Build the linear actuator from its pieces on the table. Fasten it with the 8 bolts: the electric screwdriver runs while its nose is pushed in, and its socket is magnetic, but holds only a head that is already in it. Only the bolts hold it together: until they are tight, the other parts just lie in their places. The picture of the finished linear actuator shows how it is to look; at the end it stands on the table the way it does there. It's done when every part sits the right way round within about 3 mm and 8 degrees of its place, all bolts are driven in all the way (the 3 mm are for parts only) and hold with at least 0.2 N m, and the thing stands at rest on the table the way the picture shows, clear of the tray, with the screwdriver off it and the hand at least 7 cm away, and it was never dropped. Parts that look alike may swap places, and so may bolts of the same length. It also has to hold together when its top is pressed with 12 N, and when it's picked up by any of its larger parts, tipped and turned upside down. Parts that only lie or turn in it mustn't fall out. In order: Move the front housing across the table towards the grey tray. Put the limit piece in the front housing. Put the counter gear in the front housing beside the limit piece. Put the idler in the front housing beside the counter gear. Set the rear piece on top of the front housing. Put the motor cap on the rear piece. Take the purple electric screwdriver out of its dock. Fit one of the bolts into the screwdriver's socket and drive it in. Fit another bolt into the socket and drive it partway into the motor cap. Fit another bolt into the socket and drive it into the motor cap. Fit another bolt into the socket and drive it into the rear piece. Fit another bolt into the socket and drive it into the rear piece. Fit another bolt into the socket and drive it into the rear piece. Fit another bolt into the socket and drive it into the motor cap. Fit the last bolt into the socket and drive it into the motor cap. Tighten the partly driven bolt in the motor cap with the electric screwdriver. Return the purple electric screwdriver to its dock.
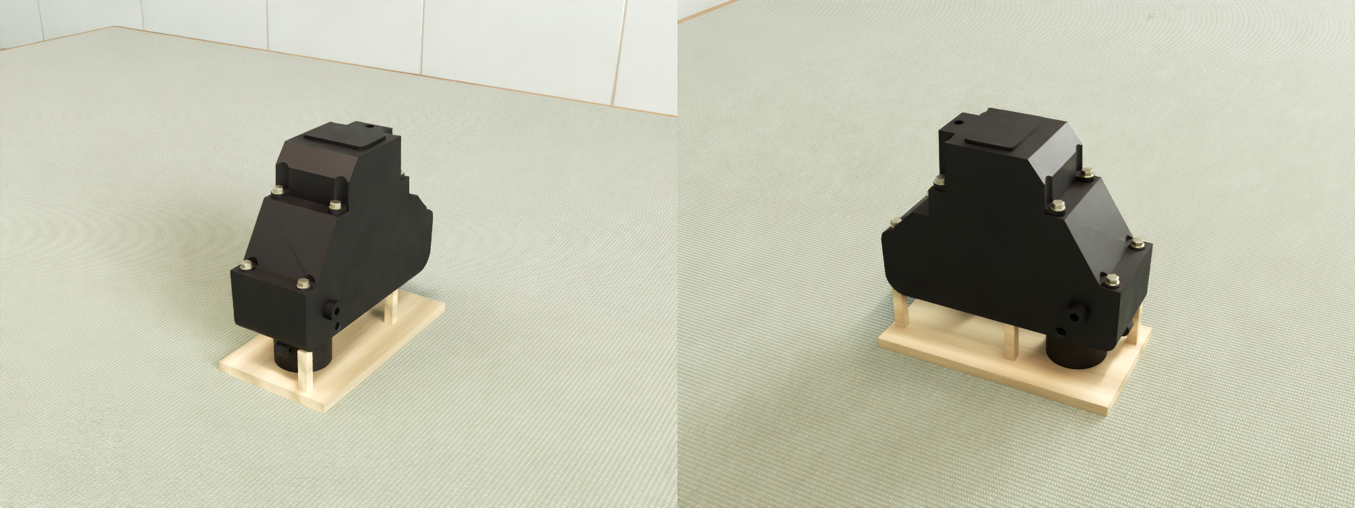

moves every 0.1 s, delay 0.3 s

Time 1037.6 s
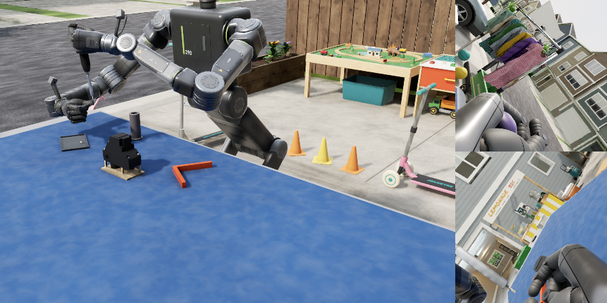C521 R379617664598487488488501401000t517538606i519556608m507543573r490541564l479540558e376618759 L366554671437487576577503564000t536437603i520464569m506465569r491469564l478468559e482595624

R517490494506503519500 L518503472498490500500e518513498
R518490494506503519500 L517503471498489500500e518512499
R518490494506503519500 L517504471498488500500m499490492e518512500
R518491494506503519500 L518503471498488500500r499490490
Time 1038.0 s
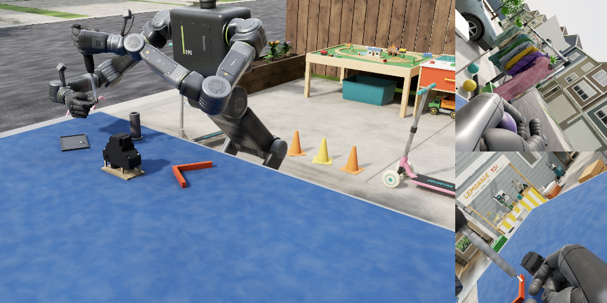C521 R384615661598513484484505401000t517537606i519557608m506543575r490541566l479539559e372613764 L371554663429488569569504572000t535437603i520464569m506465569r491469564l478467559e487598623

R518492494505503519500 L518504470498489500500l501493490
R518491494505503519500 L518504469499489501500e518511500
R518491494505503519500e486475495 L518504469499489501500
R518491494506503519500 L519503470498488500500
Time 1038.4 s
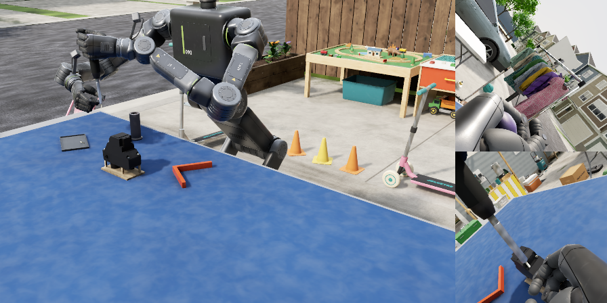C521 R390613659591539483478508403000t517537606i519557608m506543575r490541566l478539560e367606767 L377557650419490557557506582000t535437603i520464569m505465569r491469564l478467559e494603623

R519490493505503520500 L519502470498488500500l499491490
R520492492505503520500 L517503471498489500500m500491491
R520492492505503519500 L516503471498489500500e514507502
R520493493506503519500 L517502470498488500500
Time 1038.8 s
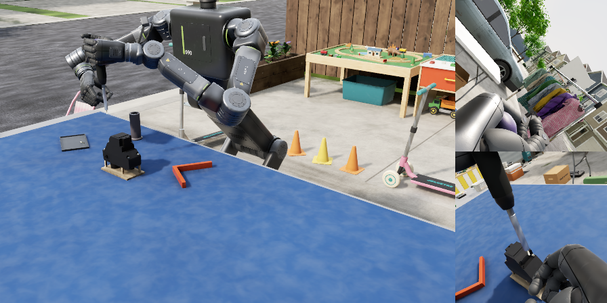C521 R397611656577562483472509404000t517537606i519557608m506543575r490541566l478539560e361596765 L384559637411490544543509590000t535437603i520464569m505465569r491469564l478467559e501607624

R519493494506503519500 L518503471499488500500e513506503
R519493494506503519500 L518503472499489500500
R519492494505503519500 L517503472498489500500
R519493494505503520500 L515503474498489500500e509506503
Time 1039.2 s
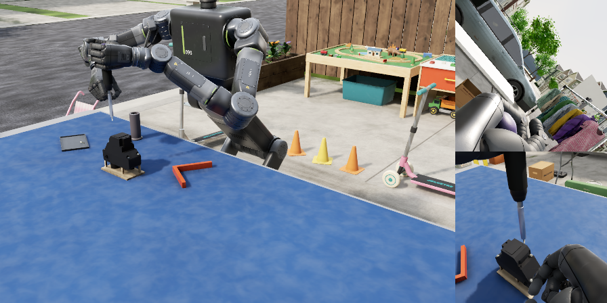C521 R404609653557581486466508406000t517537606i519557608m506543575r490541566l478539560e359590756 L390560624405490529528511595000t535437603i520464569m505465569r491469564l478467559e507611625

R520493494506503520500 L512505478498491500500
R520493494506503519500 L509509484499493500500
R520493494505503519500 L506511490
R519494494505502518500 L503511497500498500500m501490492l500491489
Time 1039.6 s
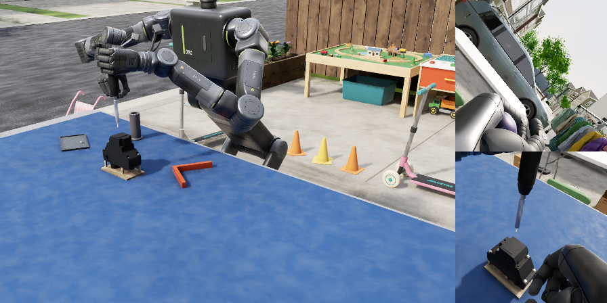C521 R410607650533594491460505408000t517537606i519557608m506543575r490541566l478539560e360583743 L396562612402490515514513598000t535437603i520464569m505465569r491469564l478467559e511613626

R516494495505502516500 L501509500
R512496497504502511500 L500507502
R507497499502501507500 L500504502500500499500
hold
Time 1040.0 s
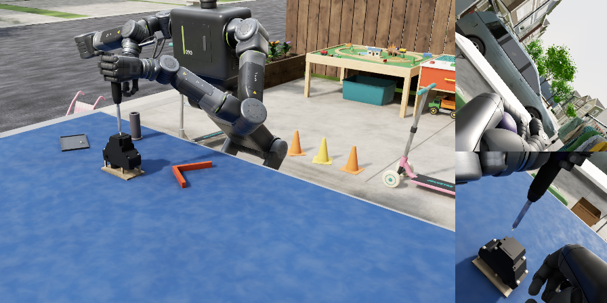C521 R417605648508600497456501410000t517537606i519557608m506543575r490541566l478539560e365576726 L398567608401489510509514599000t535437603i520464569m506465569r491469564l478467559e514617629

hold
Lr498490490
R500499501 Lm500491491
hold
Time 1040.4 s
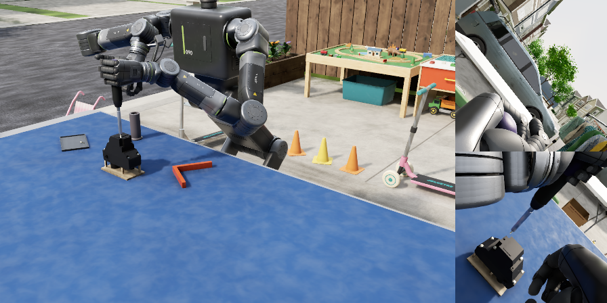C521 R419604647500600500454500411000t517537606i519557608m506543575r490541566l478539560e369572718 L398569608401489510509513599000t535437603i520464569m506465569r491469564l478467558e514619631

hold
L500498501m499490492r499490490
hold
hold
hold
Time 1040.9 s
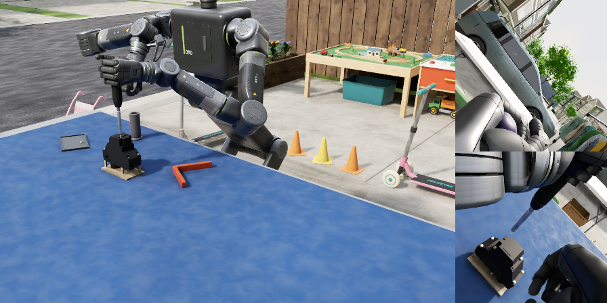C521 R419604647500600500455500411000t517537606i519557608m506543575r490541566l478539560e369572718 L398569608401490510509513599000t535437603i520464569m506465569r490469564l478467558e514619631

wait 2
Li502491486r500490490
hold
Lm500490491
hold
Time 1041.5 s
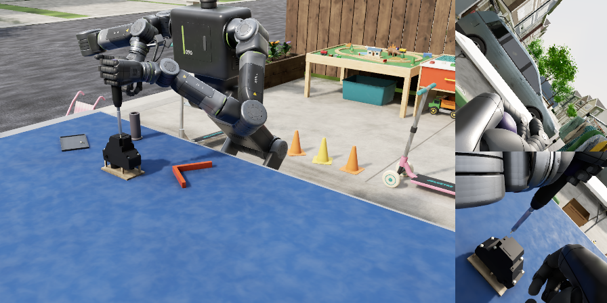C521 R419604647500600500455500411000t517537606i519557608m506543575r490541566l478539560e369572718 L398569608401490510509513599000t535437603i520464569m505465569r491469564l478467558e514619631

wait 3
Lm501490492
hold
hold
Lr499490491
hold
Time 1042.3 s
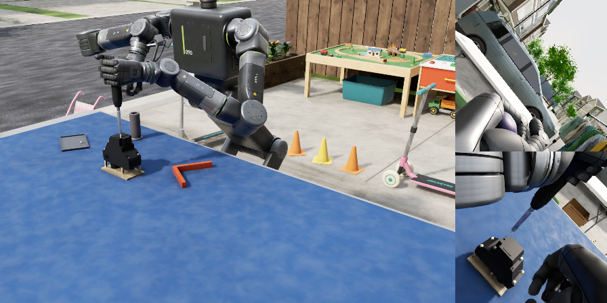C521 R419604647500600500455500411000t517537606i519557608m506543575r490541566l478539560e369572718 L398569608401490510509513599000t536437603i520464569m506465569r491469564l478467558e514619631

Ll499491490
Lm500490491
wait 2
Lm499490492
hold
Lr498490490
Li501490487
Ll500491489
hold
Lr499490490
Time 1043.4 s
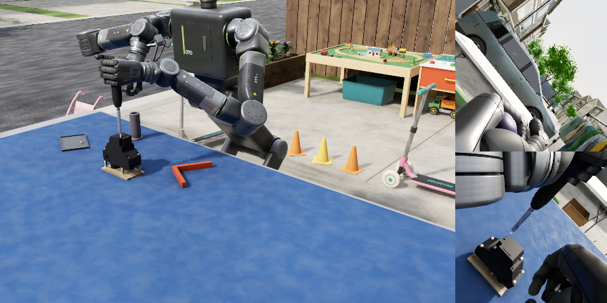C521 R419604647500600500455500411000t517537606i519557608m506543575r490541566l478539560e369572718 L398569608401490510509513599000t536437603i520464569m505465569r491469565l478467559e514619631

hold
Lm500491491
hold
hold
Lr500490490
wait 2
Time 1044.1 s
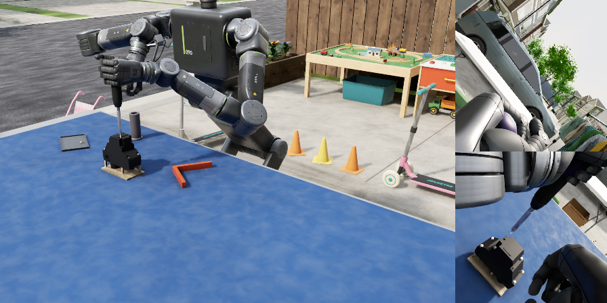C521 R419604647500600500455500411000t517537606i519557608m506543575r490541566l478539560e369572718 L398569608401490510509513599000t535437603i520464569m505465569r491469564l478467558e514619631

hold
hold
hold
Lm501490492
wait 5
Lm500491491r499490490
hold
hold
hold
Lm499490492
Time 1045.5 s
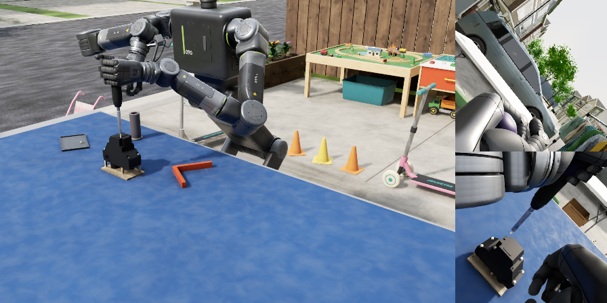C521 R419604647500600500455500411000t517537606i519557608m506543575r490541566l478539560e369572718 L398569608401490510509513599000t535437603i520464569m506465569r491469564l478467558e514619631

hold
hold
hold
hold
Lr498490491
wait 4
Lm501491491r499490490
Li502491486
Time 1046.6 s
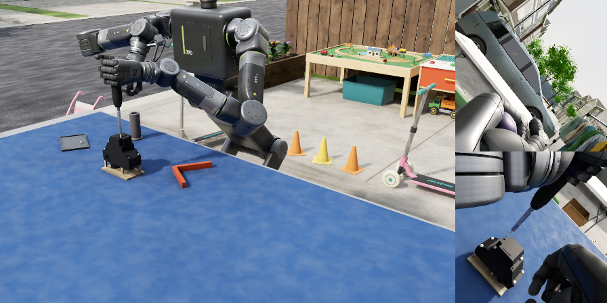C521 R419604647500600500455500411000t517537606i519557608m506543575r490541566l478539560e369572718 L398569608401490510509513599000t535437603i520464569m505465569r490469565l478467558e514619631

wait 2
Lr500490490
Lm500490492
L501502502
L501506502e504502501
L501510502
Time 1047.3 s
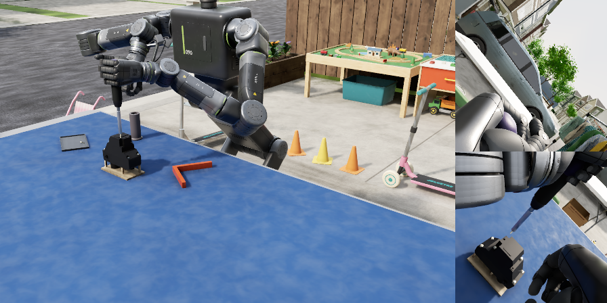C521 R419604647500600500455500411000t517537606i519557608m506543575r490541566l478539560e369572718 L398569608401490510509513599000t536437603i520464569m506465569r491469564l478467558e514619631

L501512501
L501512502
L501508503
L501503503m499490492r499490491l499491490
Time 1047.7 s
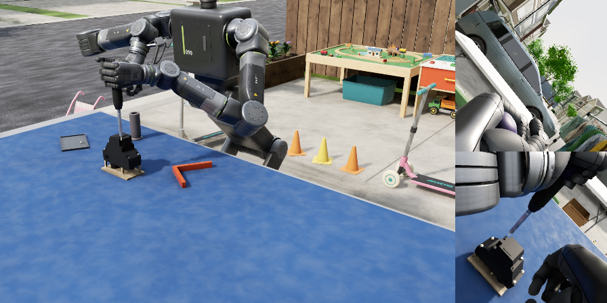C521 R419605647500600500455500411000t517537606i519557608m506543575r490541566l478539560e369572718 L398572608401490510509513599000t536437603i520464569m506465569r491469564l478467558e515620631

hold
hold
Ll500491490
hold
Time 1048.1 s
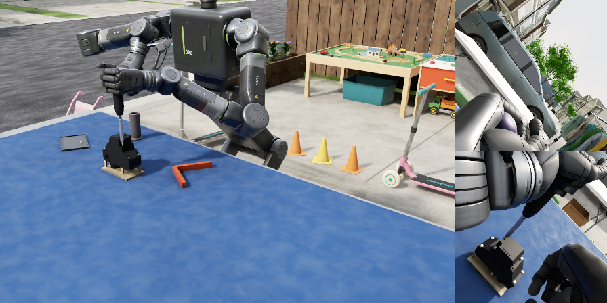C521 R419604647500600500455500411000t517537606i519557608m506543575r490541566l478539560e369572718 L398576608401490510509513599000t536437603i520464569m506465569r491469564l478467558e516622634

hold
hold
hold
Li501490487m500491491
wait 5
Lr498490490
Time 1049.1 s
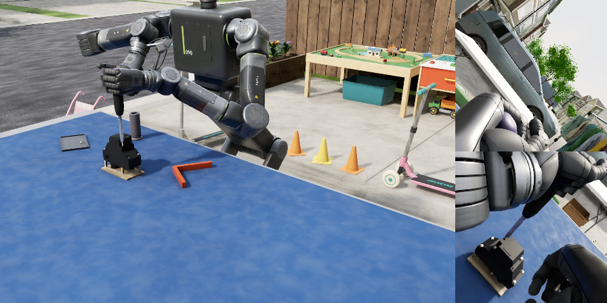C521 R419604647500600500455500411000t517537606i519557608m506543575r490541566l478539560e369572718 L398576609401490510509513599000t535437603i520464569m505465569r491469565l478467559e516622634

hold
Lm501490492
Lr499490490
Ll501493490
hold
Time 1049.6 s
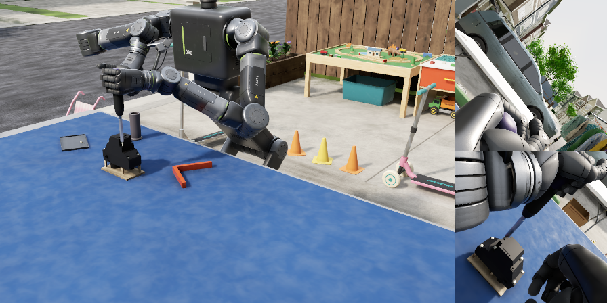C521 R419604647500600500455500411000t517537606i519557608m506543575r490541566l478539560e369572718 L398576608401490510509513599000t535437603i520464569m505465569r490469565l478467559e516622634

hold
hold
Lm500491491
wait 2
Lr500490490
hold
Lm499490492
hold
Lr499490490l500493490
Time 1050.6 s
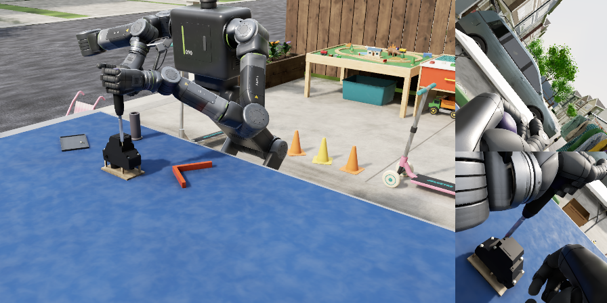C521 R419604647500600500455500411000t517537606i519557608m506543575r490541566l478539560e369572718 L398576608401490510509513599000t535437603i520464569m506465569r491469564l478467559e516622634

hold
hold
hold
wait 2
Lm500491491
